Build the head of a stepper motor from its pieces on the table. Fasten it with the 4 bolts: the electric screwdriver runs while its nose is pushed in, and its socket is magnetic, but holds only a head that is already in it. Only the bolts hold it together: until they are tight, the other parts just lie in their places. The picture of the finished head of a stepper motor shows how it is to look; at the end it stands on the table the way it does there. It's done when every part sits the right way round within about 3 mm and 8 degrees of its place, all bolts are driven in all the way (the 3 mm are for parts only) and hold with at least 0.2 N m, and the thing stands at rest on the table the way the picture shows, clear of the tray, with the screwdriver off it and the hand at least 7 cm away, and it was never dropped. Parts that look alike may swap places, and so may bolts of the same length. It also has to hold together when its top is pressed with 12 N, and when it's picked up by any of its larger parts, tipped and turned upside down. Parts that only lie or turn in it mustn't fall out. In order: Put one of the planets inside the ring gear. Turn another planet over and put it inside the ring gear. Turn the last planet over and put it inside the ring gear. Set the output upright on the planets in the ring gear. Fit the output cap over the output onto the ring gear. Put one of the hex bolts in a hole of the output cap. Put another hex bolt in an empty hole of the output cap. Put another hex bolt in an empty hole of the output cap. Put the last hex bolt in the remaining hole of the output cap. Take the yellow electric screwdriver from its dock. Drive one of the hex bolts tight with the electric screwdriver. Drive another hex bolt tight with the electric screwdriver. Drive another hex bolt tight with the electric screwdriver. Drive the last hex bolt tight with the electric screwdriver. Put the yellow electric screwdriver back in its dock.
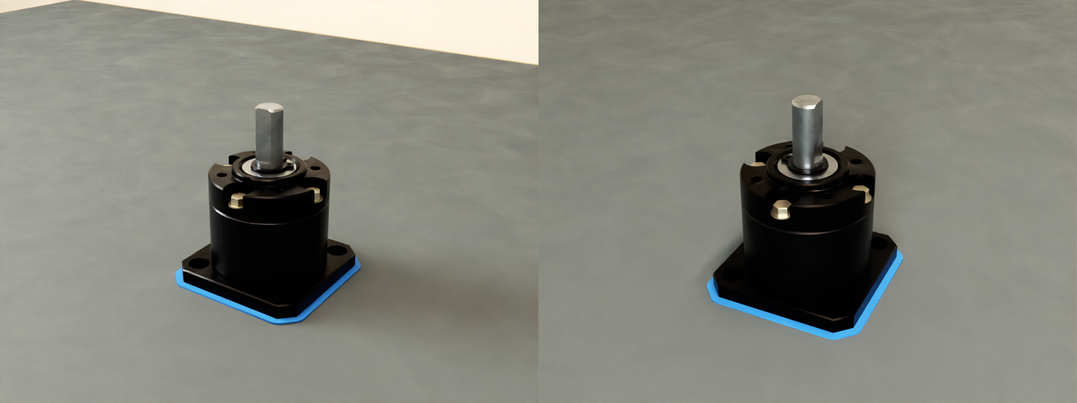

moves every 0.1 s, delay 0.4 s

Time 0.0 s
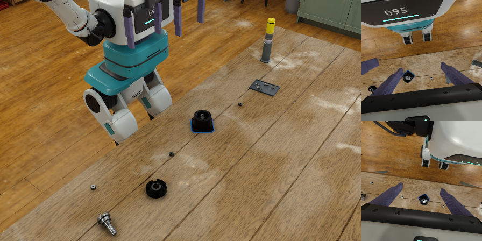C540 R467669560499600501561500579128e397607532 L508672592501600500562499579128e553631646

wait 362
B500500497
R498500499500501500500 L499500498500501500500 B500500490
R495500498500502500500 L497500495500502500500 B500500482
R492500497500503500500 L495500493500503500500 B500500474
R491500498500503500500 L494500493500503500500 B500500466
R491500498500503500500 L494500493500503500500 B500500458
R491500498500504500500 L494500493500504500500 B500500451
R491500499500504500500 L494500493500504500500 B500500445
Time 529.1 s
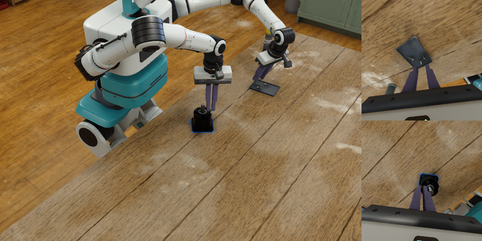C540 R527729536500600499400500495008e477626491 L581737602478592533417500445026e559659643

hold
R500501500
hold
hold
hold
hold
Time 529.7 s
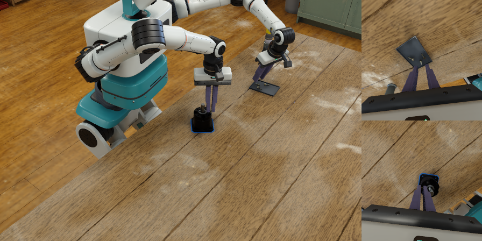C540 R526730536500600499400500495008e477628491 L581737602478592533417500445026e559660643

hold
hold
hold
hold
hold
hold
hold
hold
R500500500500500500514
R500500500500500500505
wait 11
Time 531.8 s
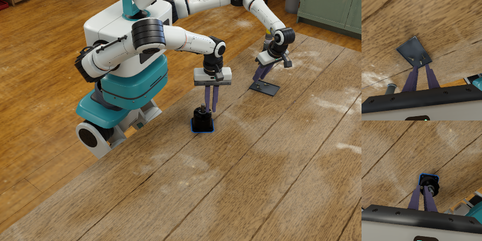C540 R526730536500600499400500495013e477628491 L581737602478592533417500445026e559660643

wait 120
L500501501500500500489
L499505502
L497509504500499500484
L497511504
L498510504500499500500
L499508503
L499507503
L499506502
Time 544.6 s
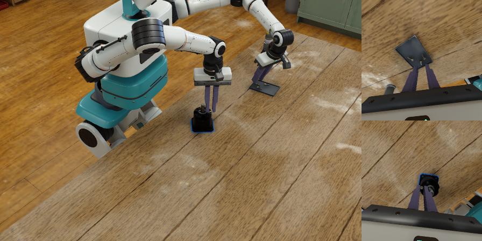C540 R526730536500600499400500495013e477628491 L581740603478592533417500444009e559661645

L499506502
hold
hold
L500500500500500500491
hold
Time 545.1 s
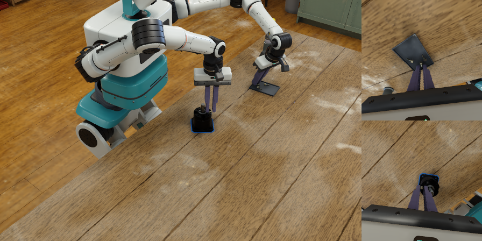C540 R526730536500600499400500495013e477628491 L580744605478592533417500444010e559663646

hold
hold
hold
hold
hold
hold
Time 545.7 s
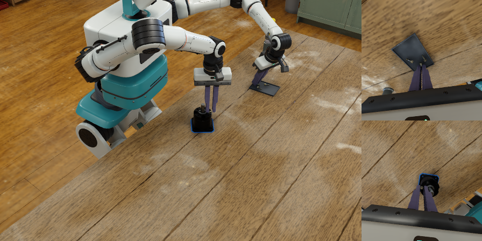C540 R526730536500600499400500495013e477628491 L580744605478592533417500444004e559663646

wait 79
R500498500 L500499500
R500491500 L500492500
R500481500500501500503 L499483499498501501500
R500471500501506500500 L494476494494503503500
R502466500503513501511 L489473488490506505500
R505470503505521502500 L484477480487508506500
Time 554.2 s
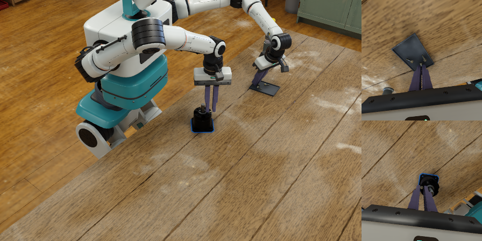C540 R526729536500600499400500495013e476627491 L580743605478592533417500444004e559662646

R509477506506525502500 L479482474484510506500e496494510
R512486508505523502500 L476486469482511506500
R511494508504518502500 L474489467479512506500
R507503506502511501500 L474493466477513505500
R502507503501505500504 L473494464475513504500
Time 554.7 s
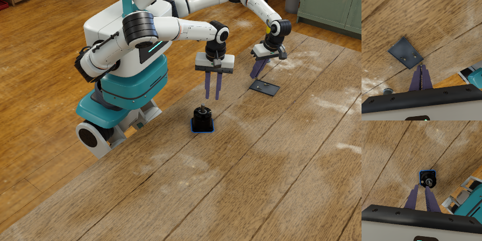C540 R529713537499600506403498524024e471623490 L573730597473595517412483456004e557658652

R500505501 L472494463474514502500
R500502499500500500500 L471494463474514500500
L472494464473513499500
R500500500500500500497 L473495464473513498500e495512514
L473495463474512497500
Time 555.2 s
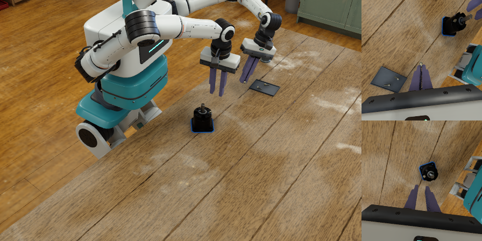C540 R532713540499599510409495542024e473623492 L559726578466593483407465492004e555663660

L472493463475510495500
R500500500500500500507 L473493465477508495500
R500500500 L476494468480507495500
L480496474485505495500
L484497479489504496500
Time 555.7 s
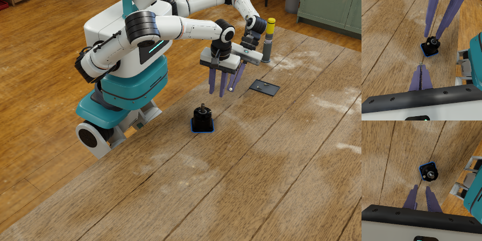C540 R532713540498600510409494542025e473623492 L543723558463578449408476530004e554670665

L489498485493502498500e502501495
L493499490496501499500
hold
L499500499499500500500
hold
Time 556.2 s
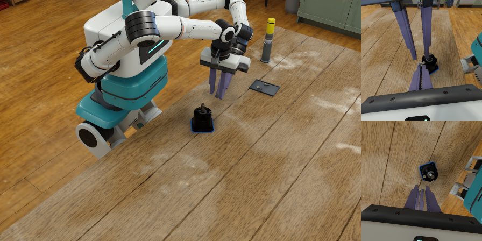C540 R532713540498600510409494542025e473623492 L533721545463566434410493543004e555673663

hold
hold
hold
hold
hold
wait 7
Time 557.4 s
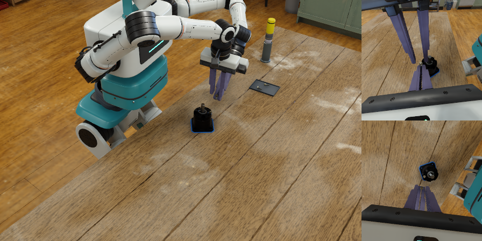C540 R532713540498600510409494542025e473623492 L532721544463565433410494543004e555674663

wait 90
R500501500500500500495
R500504501
R500507502500500500490
R500507503
R500505502
hold
hold
hold
hold
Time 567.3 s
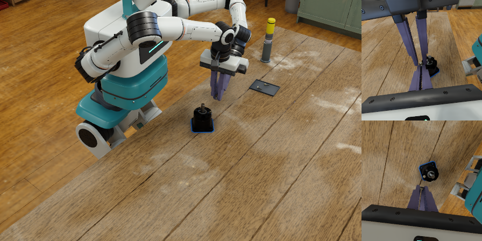C540 R532716541498600510409494542015e474624493 L532721544463565433410494543004e555674663

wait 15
R500500500500500500485
hold
hold
hold
hold
hold
hold
hold
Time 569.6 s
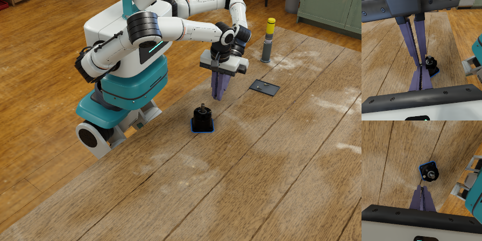C540 R532716541499600510409495542008e474624492 L532721544463565433410494543004e555674663

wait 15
L501500500500500500514
L501500500500500500510
hold
L500500500
hold
hold
R500497500500499500500 L501498502
R499490499499498500500 L505493507500501498500
R494484497499495499500 L510489514500504495505
R481485494497488499500 L516489522501508490500
R468491491496482499500 L522492527502512484504
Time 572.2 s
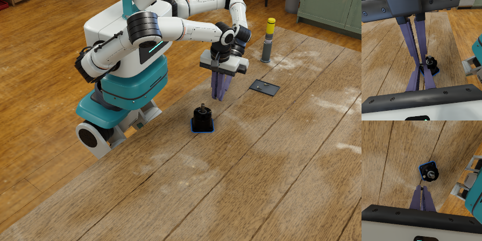C540 R532716541498600510409494542008e474624492 L532721544463565433410494543014e555674663

R460502490495478498500 L527497530503517479500
R462512491495477499500 L530501531503520477500
R474521494496481500500 L533505532504523476500e498492503
R487526497497487500500 L534507532506526475504
R495527499498493500500 L534508531507528476500
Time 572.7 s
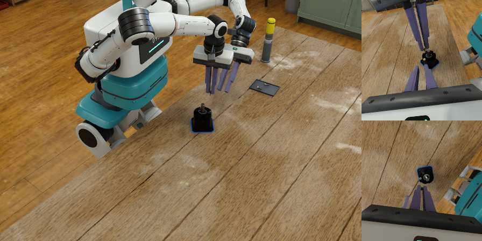C540 R522710538499600505402498521008e464619488 L541716555467572439418510556019e551671670

R498524499 L533509530508529477506
R500517500 L534508529508530479500
R501510500 L533509529509530480500
R500504500500500500500 L532511528510530482500
L530512526511529485500e504495492
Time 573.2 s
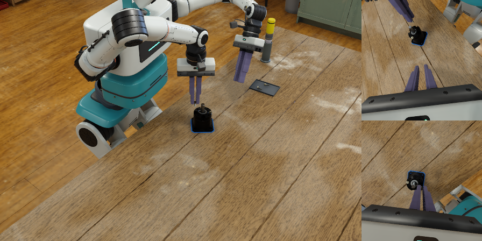C540 R511723536500600498400500495008e467621486 L560719572480589459463532587024e551668670

L528514523511526488500
L524516521509523490505
L519519518508519492500
L515520514507516494500
L510520508506513495500
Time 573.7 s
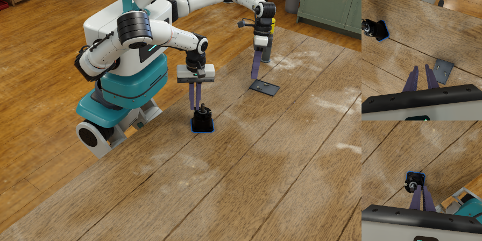C540 R511726536500600498400500495008e468621487 L577724586495598483525518595024e553667666

L506519505504509497500
L503514502502505498497
L501509501501502499500
L500505500
hold
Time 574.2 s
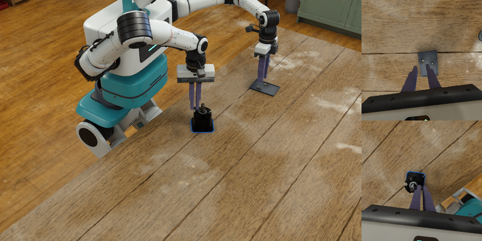C540 R511727536500600498400500495008e468621487 L585734593503600497555501583029e554669665

L500500500500500500500
hold
hold
hold
hold
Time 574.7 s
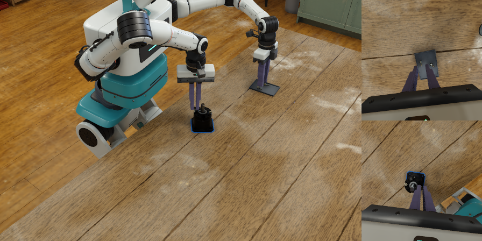C540 R511726536500600498400500495008e468621487 L586738594504600498558499581026e554670664

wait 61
R501502499
R502504499
R502505499
R501505500
R500503500
hold
hold
hold
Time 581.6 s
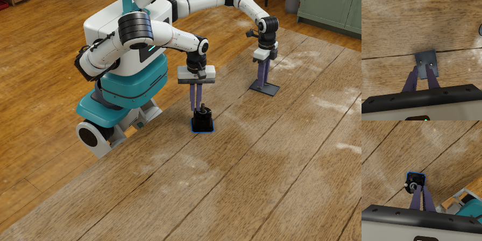C540 R512728535500600498400500495008e469622487 L586738594504600498558499581026e554670664

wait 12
R500501500
R500503500
R500505500e499506500
R500504500
hold
hold
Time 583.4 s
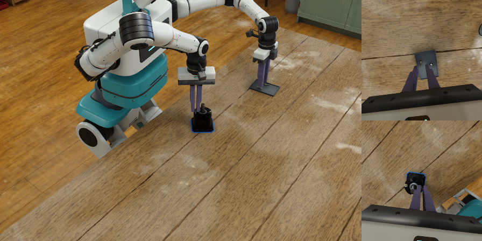C540 R512729535500600498400500495008e469622487 L586738594504600498558499581026e554670664

hold
R500501500
hold
hold
hold
hold
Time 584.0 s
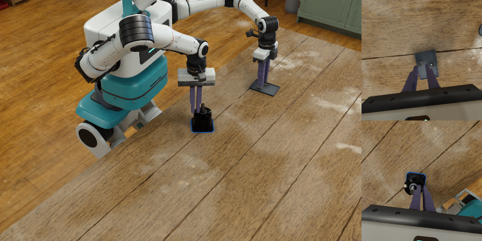C540 R512730535500600498400500495008e469624487 L586737594504600498558499581026e554671664

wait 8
R500500500500500500514
R500500500500500500505
hold
hold
hold
hold
hold
hold
hold
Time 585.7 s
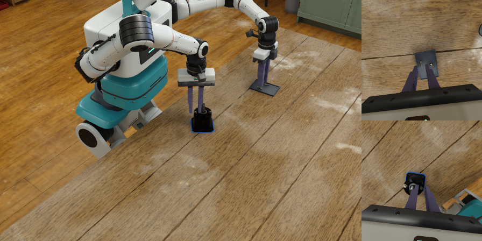C540 R512730535500600498400500495013e469624487 L586738594504600498558499581026e554671664

hold
hold
hold
hold
hold
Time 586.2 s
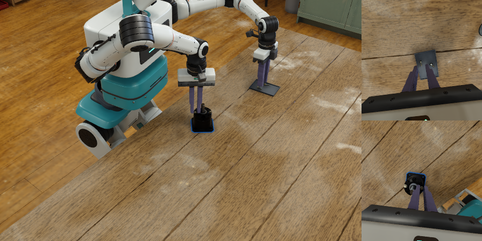C540 R512730535500600498400500495013e469624487 L586738594504600498558499581026e554671664

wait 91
L500500500500500500489
L500504500500499500500
L500509499500498500484
L500511498500498500500
L501511498500498500500
L500509499
L500507499
L500506499
L501506499
L500504499
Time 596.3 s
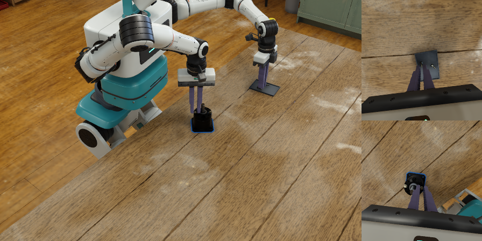C540 R512730535500600498400500495013e469624487 L586742593504600499555499583010e554673664

hold
L500503500500500500491
hold
hold
hold
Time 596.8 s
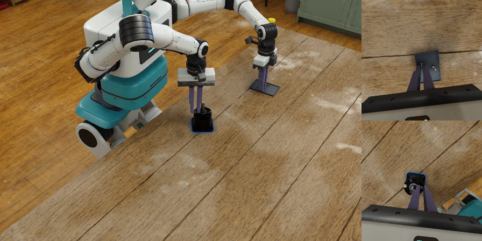C540 R512730535500600498400500495013e469624487 L586744593504600498555499583010e555674663

hold
hold
hold
hold
hold
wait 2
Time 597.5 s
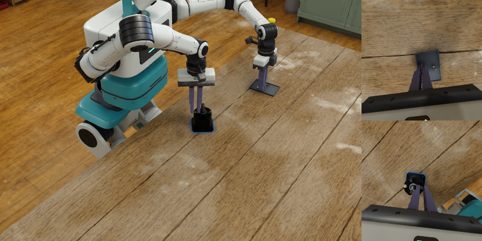C540 R512730535500600498400500495013e469624487 L586744593504600498555499583004e555674663

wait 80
R500494500 L500497501500499500500
R500486500500500500504 L500488500499498500500
R501475500501501500500 L498477494496494502500
R503466500501504500507 L496470487492487504500
R512464502503510501500 L493472476489481507500
R524467506505515502505 L491479465486477510500
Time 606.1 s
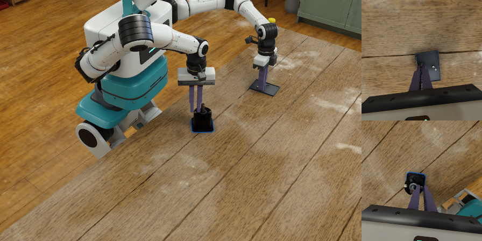C540 R512727535500600498400500495013e468623486 L586742593504600498554500584004e554673664

R535477507506518503500 L489487457485474513500
R539487508505518503500 L488492455484472516500e502503495
R534499507504515502500 L485494456484471518500
R523509506503511501500 L480494458484472520500
R512513504502506500500 L475495461486474522500
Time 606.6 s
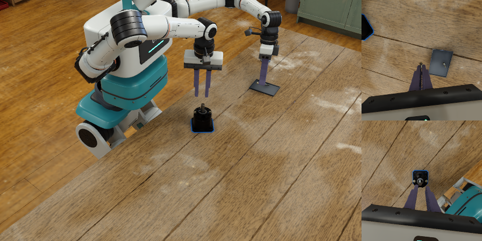C540 R522710537498600506401497516025e466621487 L582730578494597476518525595004e555672662

R505511503501503500500 L471494466486475524500
R501508501 L467493472487476526500
L464492476488477528500
L460492478489480530500
L458492481490482530500e491510514
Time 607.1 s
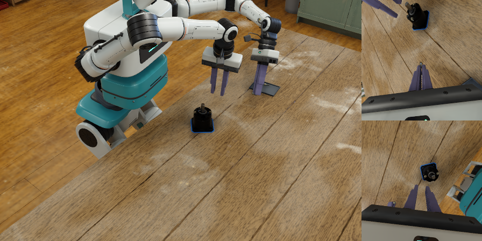C540 R533713540496599511406493533025e475625491 L570727557479580444456543579004e555677663

L459493486491485529500
L459494490492488527500
L463494493494491523500
L469494495495494518500
L477496497497496512500
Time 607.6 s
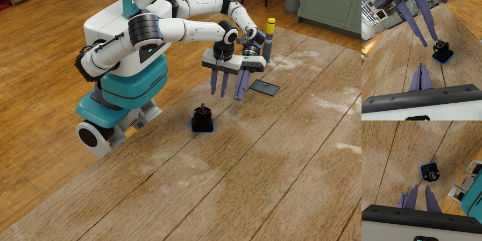C540 R533714540497599511406493534025e475625491 L548723546468552421414518547004e550683671

L485498498498498508500
L492499499
L498500499
L500500499500500500500
hold
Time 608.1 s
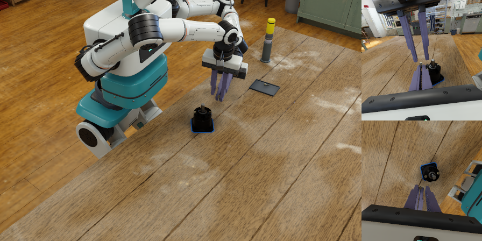C540 R533714540497599511406493534025e475625491 L532721543464535413407493536004e547687674

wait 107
R500501501500500500495
R499504501
R498507502500500500490
R499507502
R500505502
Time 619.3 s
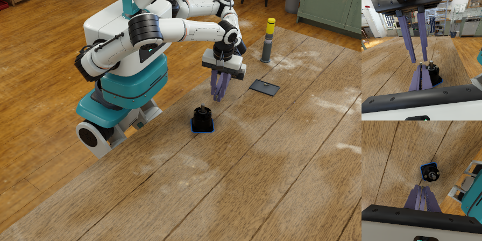C540 R533714540497599511406493534025e475625491 L532721543464534413407493536004e547687674

hold
hold
hold
hold
hold
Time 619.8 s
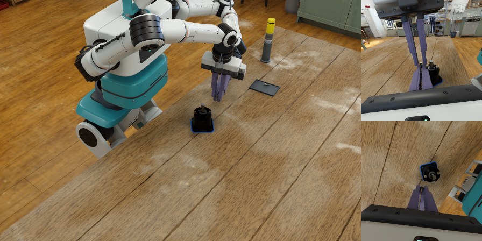C540 R532717541497599511406493534015e476626491 L532721543464534413407493536004e547687674

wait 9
R500500500500500500485
hold
hold
hold
hold
hold
hold
hold
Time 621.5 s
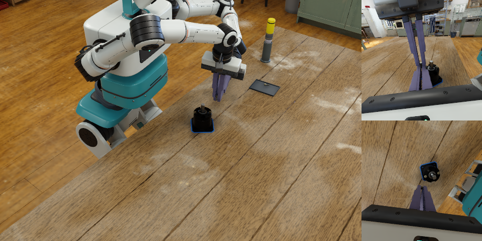C540 R532717541497599511406493534008e476625491 L532721543464534413407493536004e547687674

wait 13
L500500500500500500514
L500500500500500500510
hold
hold
L500500501
R500495499500497500500 L503498507500500499500
R499488498500494499500 L507495514501500497500
R497486499499485498500 L513495522503501491500
R493489500498474497500 L520498528506503484503
R490494501498468496500 L526501531509505479500
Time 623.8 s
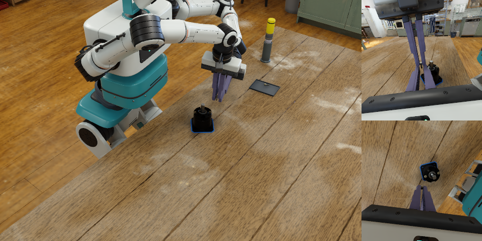C540 R532717541496599511406493533008e476625491 L532721543464534413407493536014e546687675

R488498502499465496500 L531503532511506476506
R488501503499463497500 L534504533513508473500
R489502503499462497500 L536505534515511471500
R488502503498462497500 L537507534517514470500
R489503503498463497500 L538508534519515471504
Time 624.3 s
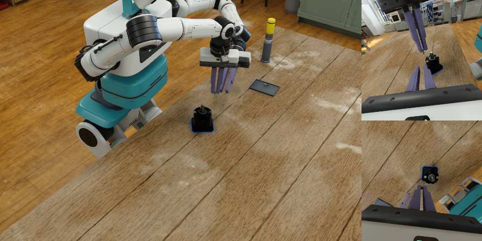C540 R529711541498600508400499491008e473626488 L543720557472552419410514541020e541679683

R490504503498463497500 L537508535521517473500
R490506503498463498500 L537507535522518474500e510491489
R491509503498463499500 L536508534522519477500
R493512502498464499500 L535509532522519480500
R495513500499467499500 L533511529521517484500
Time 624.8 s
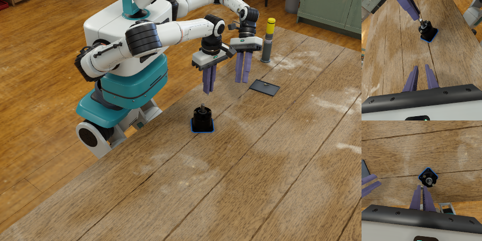C540 R522713543500600503431502427008e474630484 L563722576493583445439540568024e542675682

R497512499499472499500 L530510527519515487505
R499516499499482499500 L526512524517513490500
R500519500499491500500 L524515520515511492500
R500517500500496500500 L519518515512509494500
R500512500 L514518510510508495505e504500493
